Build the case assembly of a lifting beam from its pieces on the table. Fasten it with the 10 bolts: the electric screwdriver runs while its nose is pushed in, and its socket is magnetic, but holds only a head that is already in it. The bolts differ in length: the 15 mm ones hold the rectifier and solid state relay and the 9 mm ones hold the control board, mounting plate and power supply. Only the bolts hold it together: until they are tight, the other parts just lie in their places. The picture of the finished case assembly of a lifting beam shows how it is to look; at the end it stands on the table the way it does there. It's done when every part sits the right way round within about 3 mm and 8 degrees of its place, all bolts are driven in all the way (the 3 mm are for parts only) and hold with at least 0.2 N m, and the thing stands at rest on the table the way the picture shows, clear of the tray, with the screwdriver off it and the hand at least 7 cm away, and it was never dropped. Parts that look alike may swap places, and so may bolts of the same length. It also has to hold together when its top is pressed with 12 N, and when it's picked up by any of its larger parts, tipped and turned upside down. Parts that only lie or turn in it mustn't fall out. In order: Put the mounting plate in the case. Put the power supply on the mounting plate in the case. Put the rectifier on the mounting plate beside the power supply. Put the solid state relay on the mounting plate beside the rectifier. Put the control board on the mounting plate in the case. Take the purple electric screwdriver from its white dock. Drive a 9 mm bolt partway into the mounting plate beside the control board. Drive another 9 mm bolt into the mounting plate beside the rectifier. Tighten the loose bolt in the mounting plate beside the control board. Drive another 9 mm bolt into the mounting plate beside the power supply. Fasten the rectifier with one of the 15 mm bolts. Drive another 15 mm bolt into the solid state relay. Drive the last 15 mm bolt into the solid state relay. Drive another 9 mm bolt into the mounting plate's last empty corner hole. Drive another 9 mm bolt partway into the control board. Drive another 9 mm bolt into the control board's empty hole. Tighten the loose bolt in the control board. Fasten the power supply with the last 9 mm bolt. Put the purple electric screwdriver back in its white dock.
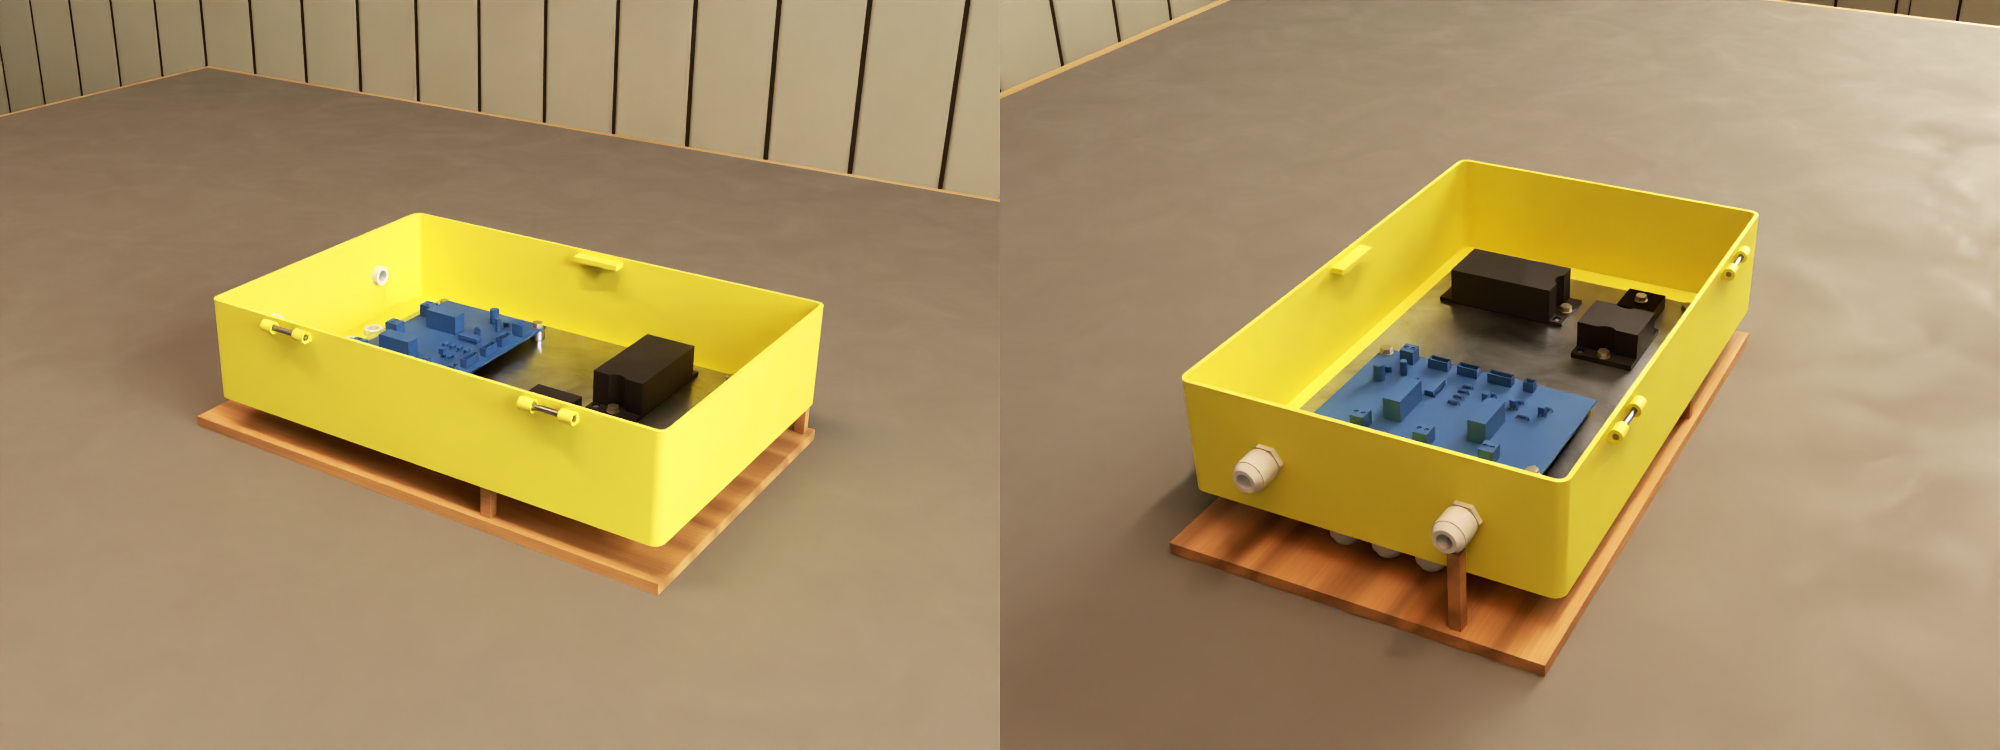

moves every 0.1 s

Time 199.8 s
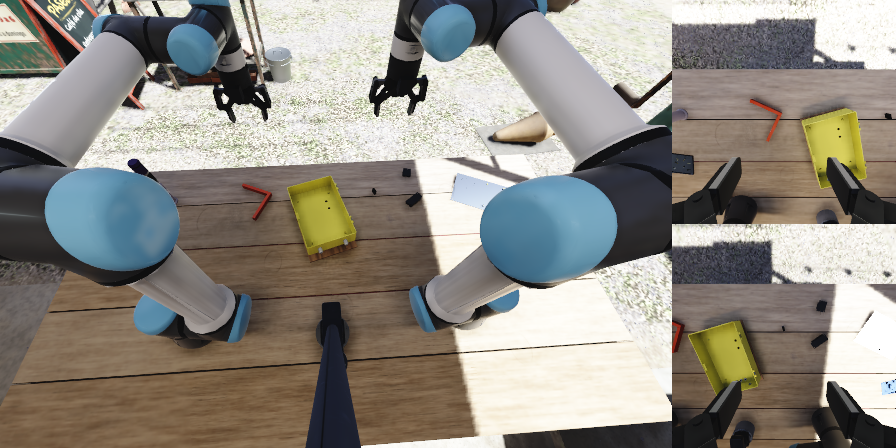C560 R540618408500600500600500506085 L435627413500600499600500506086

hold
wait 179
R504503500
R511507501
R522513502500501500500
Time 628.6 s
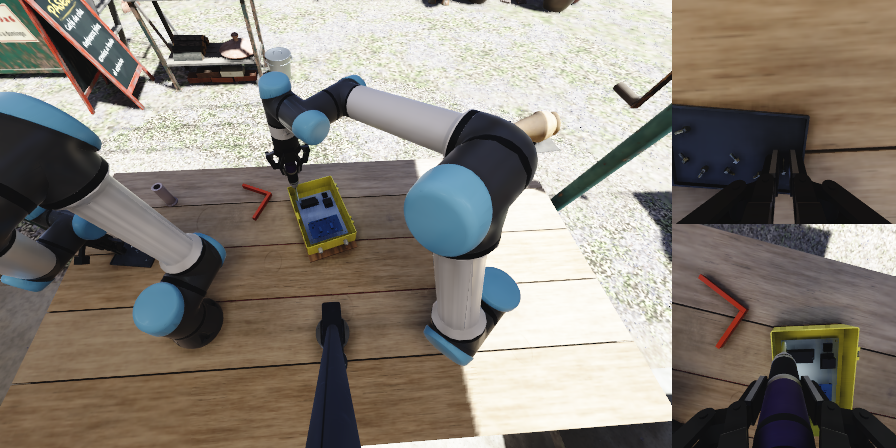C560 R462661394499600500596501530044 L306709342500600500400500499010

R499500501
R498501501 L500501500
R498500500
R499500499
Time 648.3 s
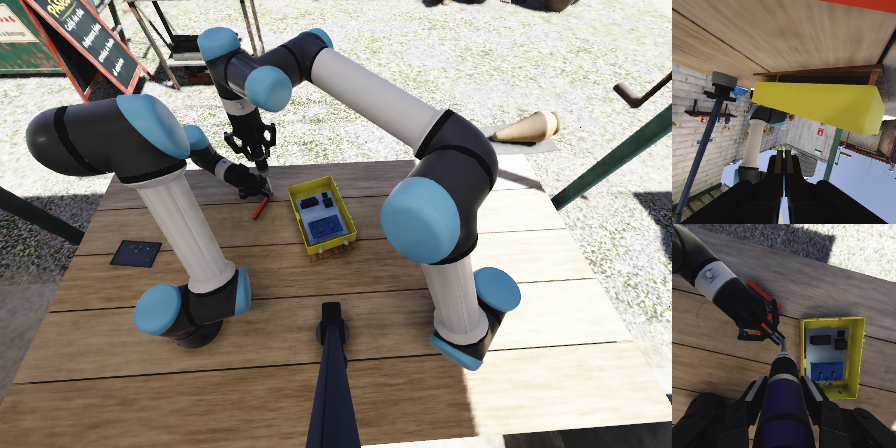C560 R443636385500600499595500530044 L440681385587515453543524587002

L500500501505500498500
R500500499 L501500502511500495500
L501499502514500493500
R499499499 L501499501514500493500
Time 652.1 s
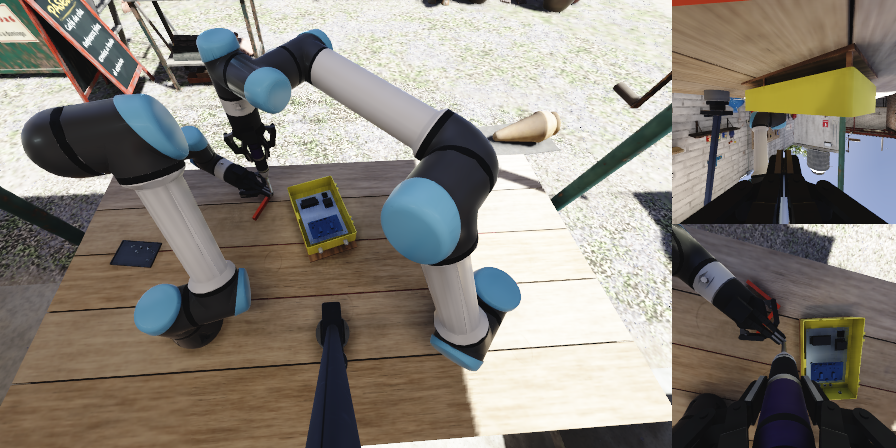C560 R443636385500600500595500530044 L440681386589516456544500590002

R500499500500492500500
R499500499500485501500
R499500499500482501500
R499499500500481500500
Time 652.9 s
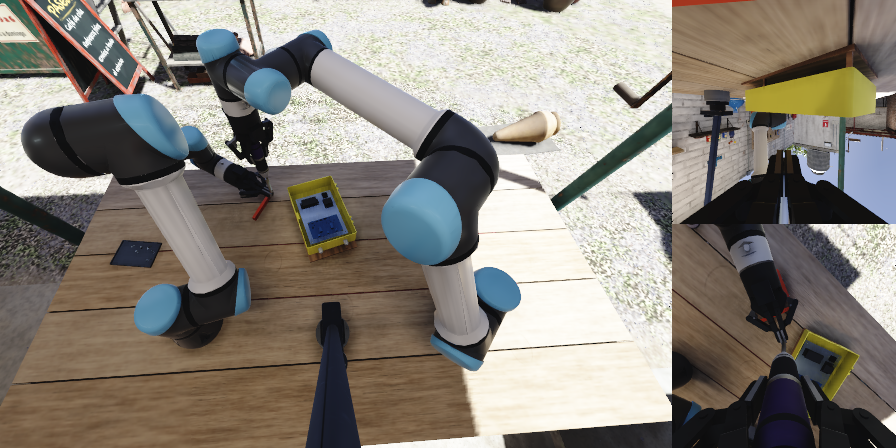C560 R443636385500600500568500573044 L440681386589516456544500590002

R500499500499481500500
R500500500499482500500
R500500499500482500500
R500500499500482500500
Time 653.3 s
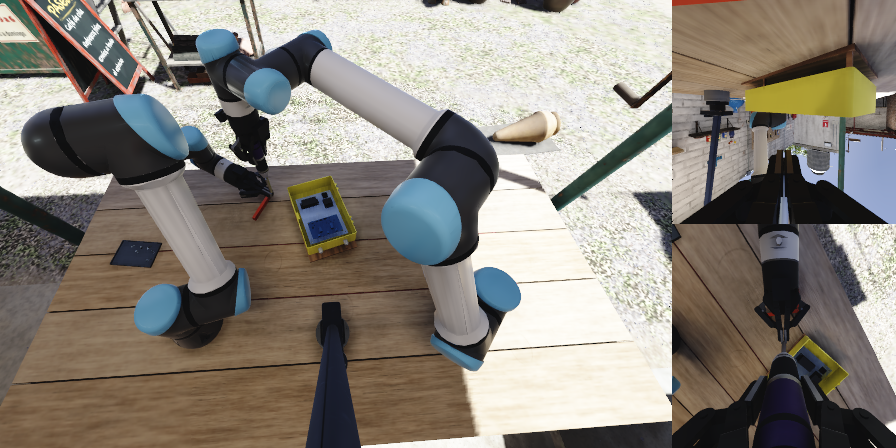C560 R443636385500600500545500589044 L440681386589516456544500590002

R500499500499481500500
R500499500499481500500
R500500500499481500500
R500500499499481500500
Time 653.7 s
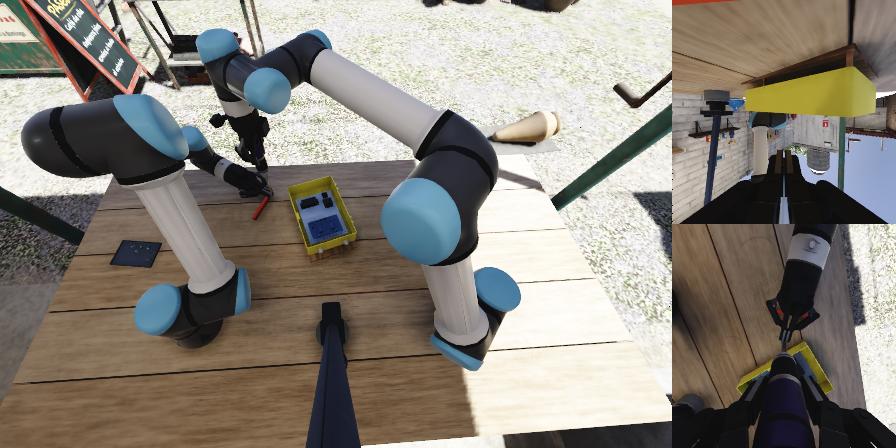C560 R443636385500600500517500599044 L440681386589516456544500590002

R500500499499481500500
R500499499500484500500 L500500500500500499500
R500499500499496500500
R500499500499508500500
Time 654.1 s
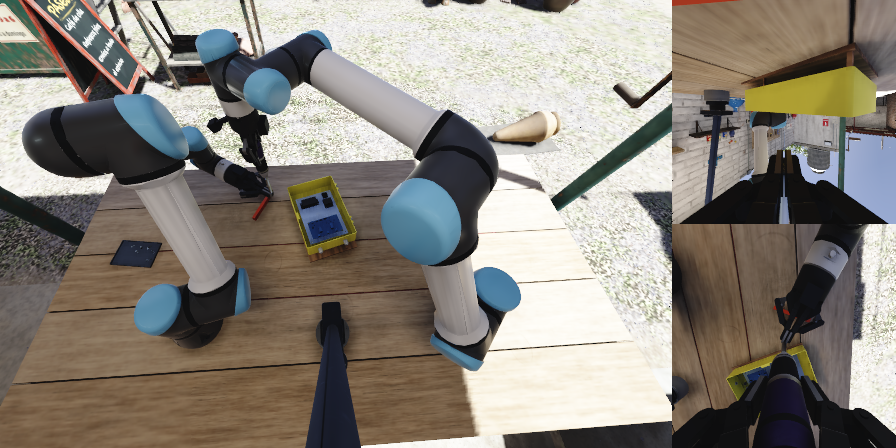C560 R443636385500600500503500600044 L441681386589515456544500590002

R500499500499508500500
hold
hold
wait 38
L500500500500500500514
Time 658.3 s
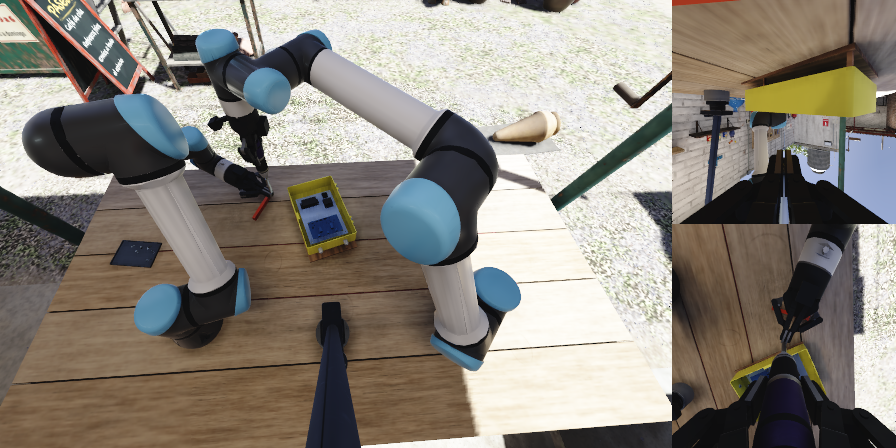C560 R443636385500600500508500600044 L441681386589515456544500590002

L500500500500500500507
hold
hold
hold
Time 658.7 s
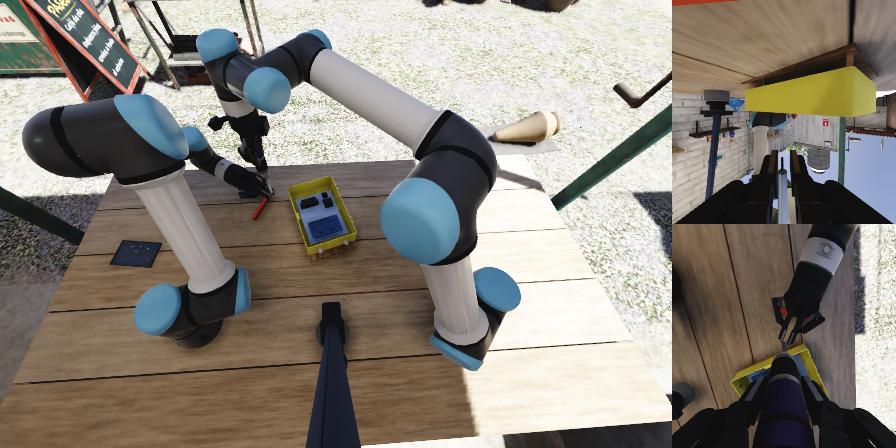C560 R443636385500600499508501600044 L441681386589515456544500590013

hold
hold
hold
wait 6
L499500501
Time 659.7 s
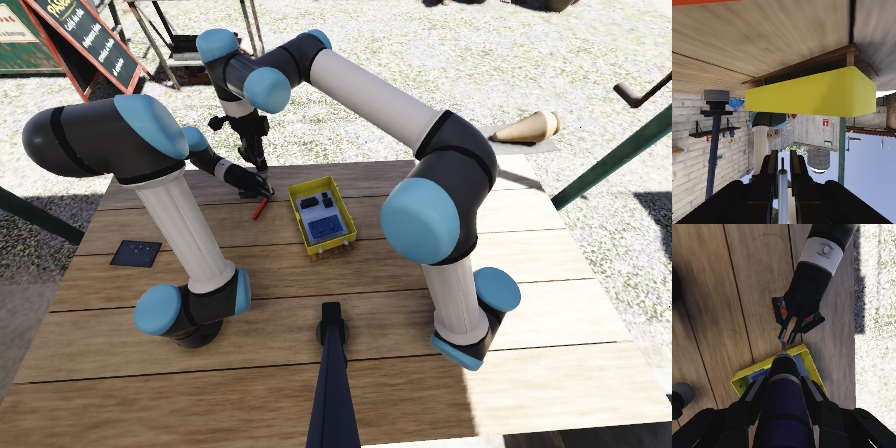C560 R443636385500600499508501600044 L440681386589515456544500590013

L493501504
L486502506
L478503503502500500500
L472504498505499500500
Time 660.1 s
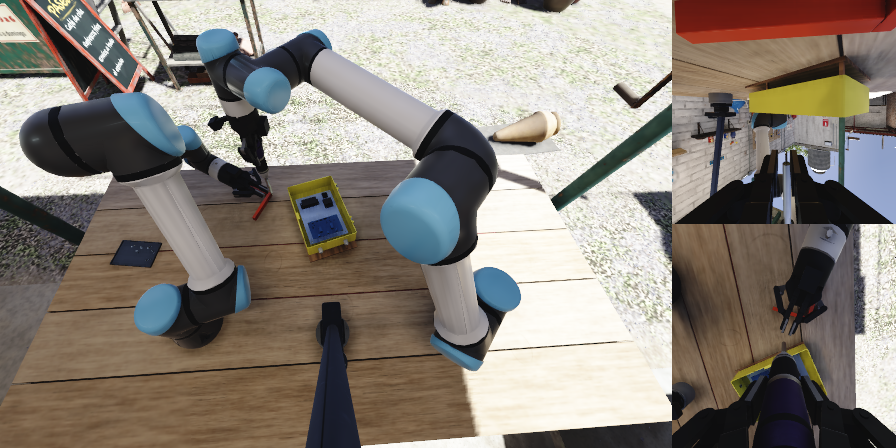C560 R443636385500600499508501600044 L433682387589517457544498590013

R501496500 L465505491514499498500
R503493501 L459507487524499497500
R511494503501500500500 L458507485532500498500
R520500506 L461506485536500499500
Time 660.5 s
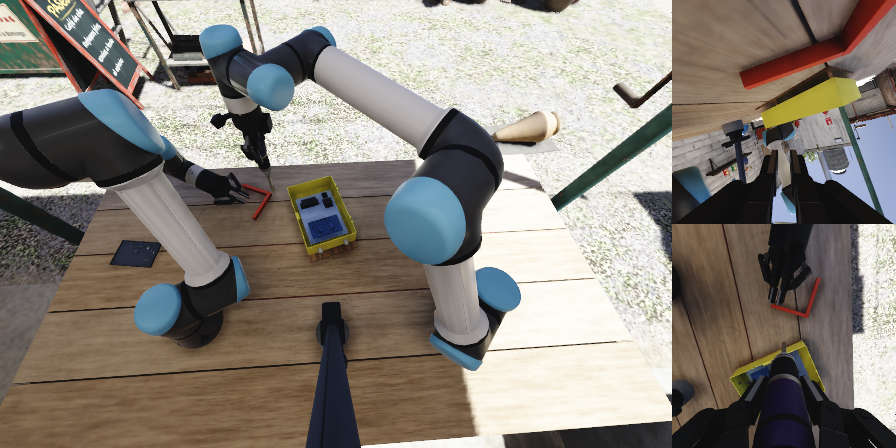C560 R446635386500600500508500600044 L416685382590527467541462583013

R530504510 L463506486537501501500
R540508514 L463507486537503503500
R545509516 L463506485536504506500
R547511516 L462506485536505508497
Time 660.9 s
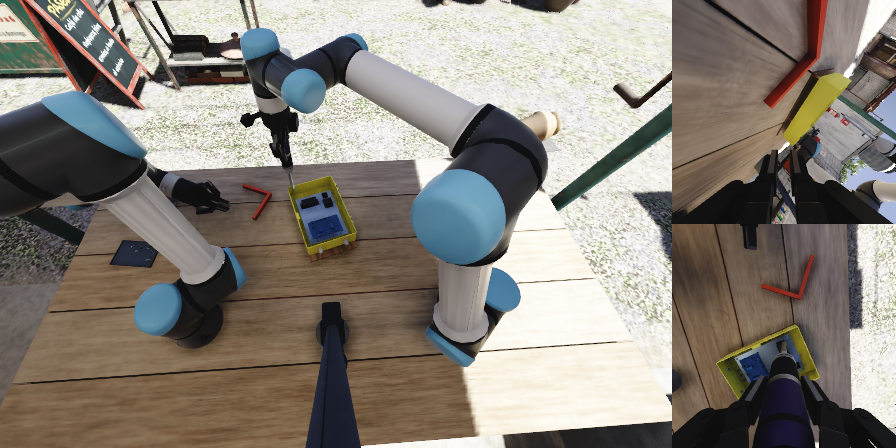C560 R464639392500600500508500600044 L399688375588545485546427550012

R547512515 L460506485535506510500
R546513514 L459506485534507512500
R543514513 L458506484533509515500
R536515512 L457507483532511518500
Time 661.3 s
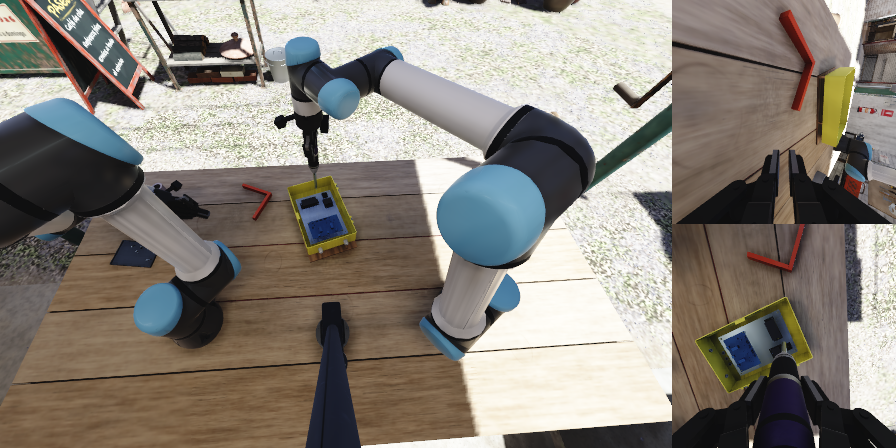C560 R483646398500600500508500600044 L381691368578563503563422504010

R524516509 L456507483530512520500
R513517505 L454508482528512522500
R504516502500500500500 L454508482524514524500
R501515501 L452507481522515527500
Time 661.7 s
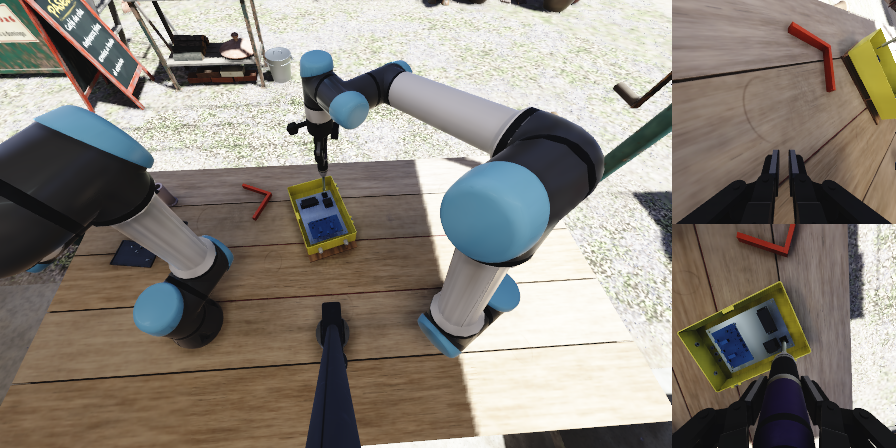C560 R488653400500600500508500600044 L361694360557580520580453463010

R500509500 L451507480518516529500
L450508480514517529500
L450509481510515525500
L453509482506511520500
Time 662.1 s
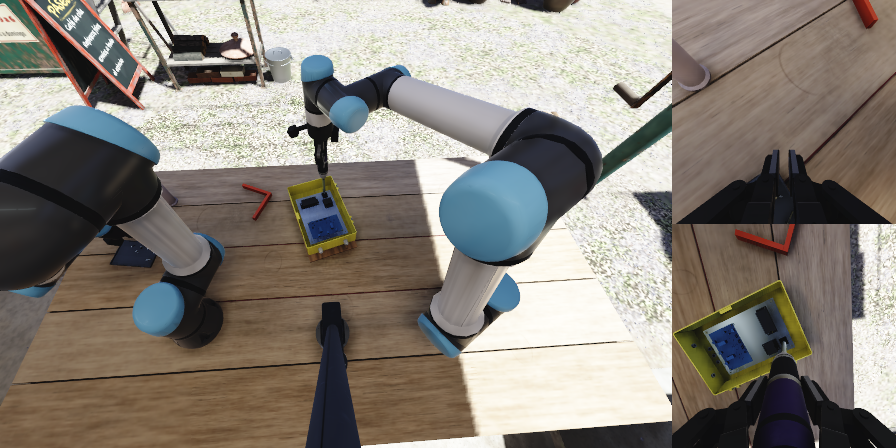C560 R488655400500600500508500600044 L340698352530591528579493439010

L463509486502507513500
L474508490
L485510494500501503500
L494511498
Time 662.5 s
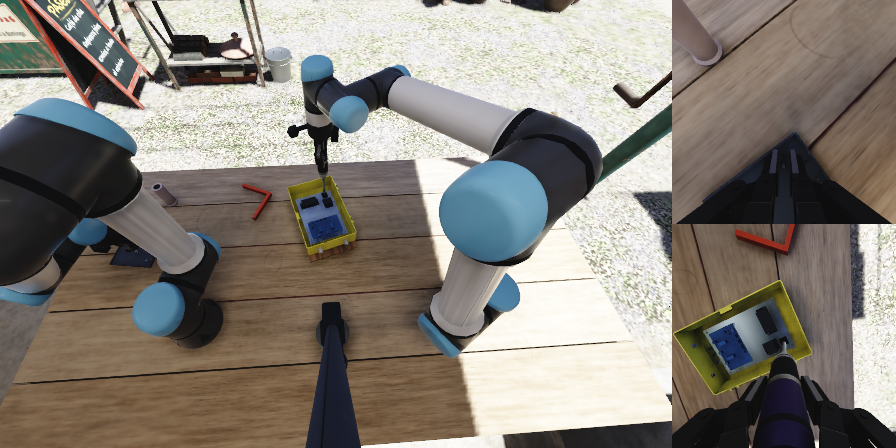C560 R488655400500600500508500600044 L330702348523593528576500436010

L499508500
hold
hold
R500499500
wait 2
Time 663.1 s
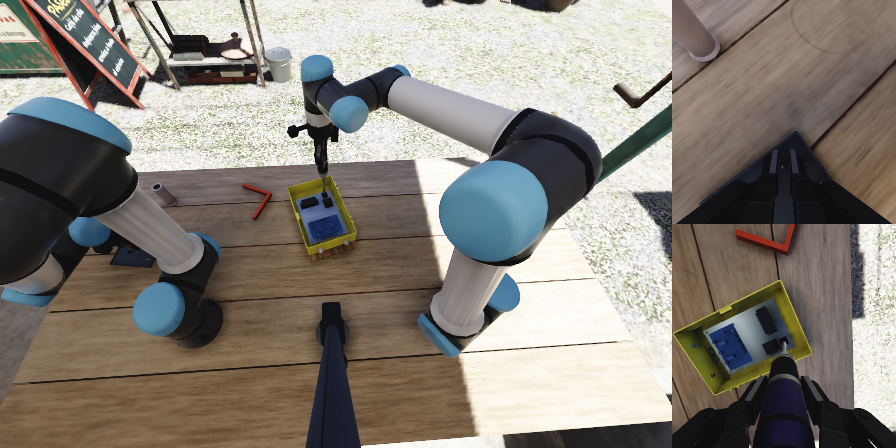C560 R488655400500600500508500600044 L330703348523593528577500436010

hold
hold
hold
hold
hold
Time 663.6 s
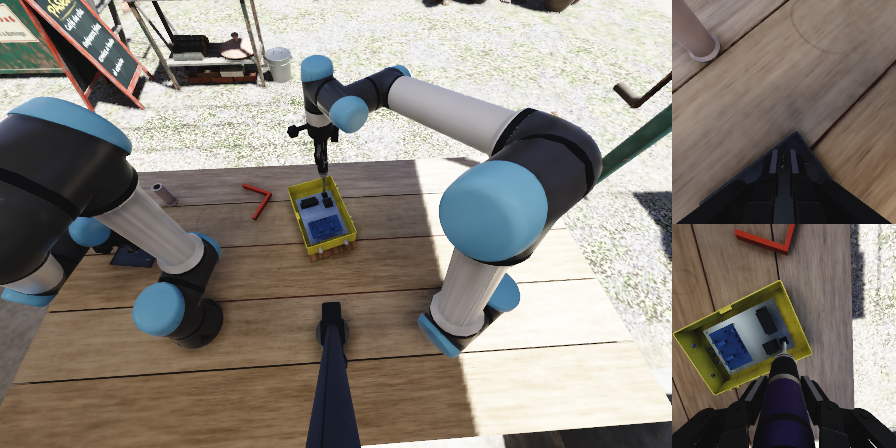C560 R488655400500600500508500600044 L330703348523593528577500436010

hold
hold
hold
hold
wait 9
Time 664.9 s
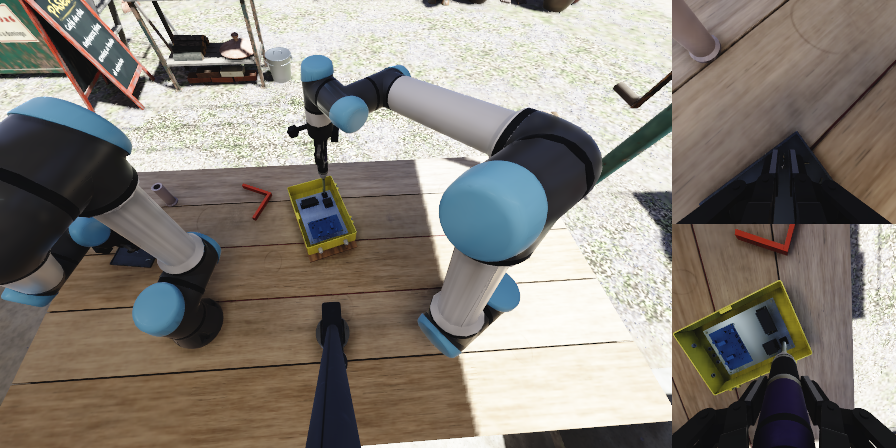C560 R488655400500600500508500600044 L330703348523593528577500436010

hold
hold
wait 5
R500500500
R501502500
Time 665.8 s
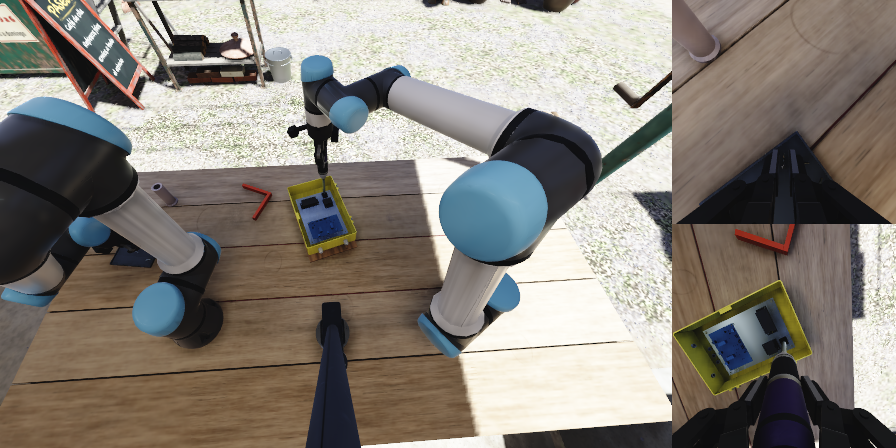C560 R488655400500600500508500600044 L330703348523593528577500436010

R501503500
R500503500
R500502500
R500502500
